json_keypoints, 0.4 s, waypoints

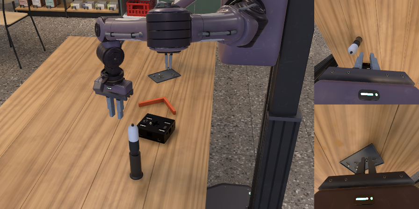R 392 -520 37, -1 27 -96, -98 -20 -4, 8. L 449 266 253, 0 0 -100, 96 -28 0, 20. Base. Camera 144 1197 896, 15 -83 -53, -99 -16 -3
{"right": {"points": [393.5, -551.7, 153.2, 406.1, -517.0, 38.1, 378.4, -522.6, 36.9]}, "left": {"points": [448.5, 266.7, 372.7, 467.6, 260.9, 252.8, 429.6, 272.0, 252.7]}, "base": [0.0, 0.0, 0.000]}

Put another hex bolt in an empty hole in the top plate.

{"right": {"points": [372.6, -479.4, 190.1, 389.3, -434.3, 79.6, 373.1, -445.5, 74.5]}, "left": {"points": [448.1, 267.0, 372.8, 467.3, 261.1, 252.8, 429.3, 272.2, 252.7]}}
